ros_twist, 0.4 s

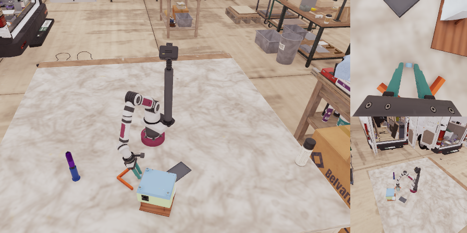R 315 149 20, -18 29 -94, 87 50 -1, 29. Camera 1042 869 1292, -65 -43 -63, -57 82 3

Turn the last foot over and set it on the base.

twist: {linear: {x: -0.003, y: 0.009, z: 0.007}, angular: {x: -0.48, y: -0.28, z: 0.00}}
gripper: {position: 0.029}
